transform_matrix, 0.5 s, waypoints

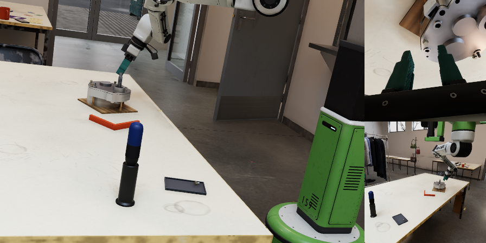R 662 -549 139, 38 -11 -92, 29 96 0, 40. Base. Camera 1109 1500 553, -33 -90 -27, -94 30 17
matrix: -0.879 0.290 0.378 0.662 0.268 0.957 -0.112 -0.549 -0.394 0.003 -0.919 0.139; gripper: 0.040
base: 0.000 0.000 0.000

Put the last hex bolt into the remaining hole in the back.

matrix: -0.879 0.290 0.378 0.663 0.268 0.957 -0.112 -0.549 -0.394 0.003 -0.919 0.189
